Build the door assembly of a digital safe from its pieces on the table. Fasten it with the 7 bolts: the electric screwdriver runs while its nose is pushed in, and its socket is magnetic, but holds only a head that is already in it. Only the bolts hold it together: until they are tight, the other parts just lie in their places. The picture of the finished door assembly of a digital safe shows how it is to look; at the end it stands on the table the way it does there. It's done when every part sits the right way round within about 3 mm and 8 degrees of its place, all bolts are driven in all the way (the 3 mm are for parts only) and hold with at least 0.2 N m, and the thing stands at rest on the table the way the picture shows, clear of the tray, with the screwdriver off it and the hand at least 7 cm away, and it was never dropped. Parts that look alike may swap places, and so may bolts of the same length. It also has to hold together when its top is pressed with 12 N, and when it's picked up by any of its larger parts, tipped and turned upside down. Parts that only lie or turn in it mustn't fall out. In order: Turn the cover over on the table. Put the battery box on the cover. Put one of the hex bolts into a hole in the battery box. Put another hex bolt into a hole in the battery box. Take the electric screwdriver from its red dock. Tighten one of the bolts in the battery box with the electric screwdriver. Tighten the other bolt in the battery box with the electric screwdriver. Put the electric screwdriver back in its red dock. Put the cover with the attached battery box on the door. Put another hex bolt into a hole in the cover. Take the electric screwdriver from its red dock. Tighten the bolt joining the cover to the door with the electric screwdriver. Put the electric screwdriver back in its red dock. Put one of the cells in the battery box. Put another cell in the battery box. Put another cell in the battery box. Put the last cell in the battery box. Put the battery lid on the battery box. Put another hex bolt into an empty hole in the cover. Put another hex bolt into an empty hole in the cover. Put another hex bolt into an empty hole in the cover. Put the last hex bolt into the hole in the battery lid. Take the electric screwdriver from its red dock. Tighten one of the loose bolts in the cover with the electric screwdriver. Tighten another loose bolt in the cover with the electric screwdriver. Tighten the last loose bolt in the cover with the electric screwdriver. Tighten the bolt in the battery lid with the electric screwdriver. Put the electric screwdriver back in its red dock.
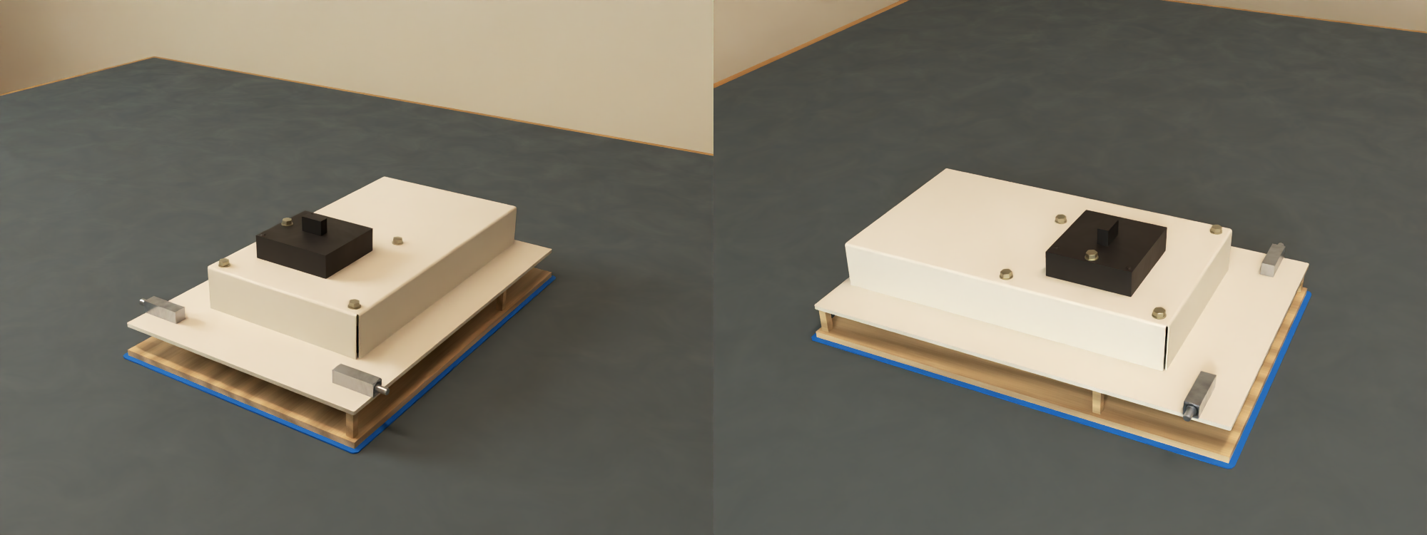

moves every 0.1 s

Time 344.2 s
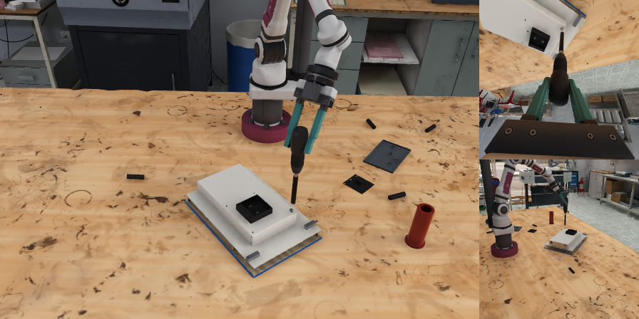C536 R535640446469582451584500446037

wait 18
R499499501
R496500501500500498500
R493502500499500495500
R489504501499500493500
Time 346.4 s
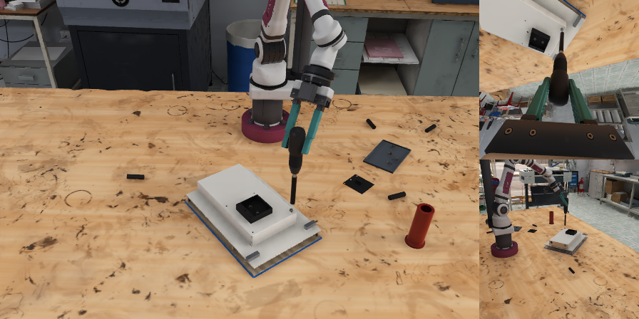C536 R533641446472582451584496447037

R486505502500500492500
R485504501500500491500
R486504501499501492500
R489503501499501494500
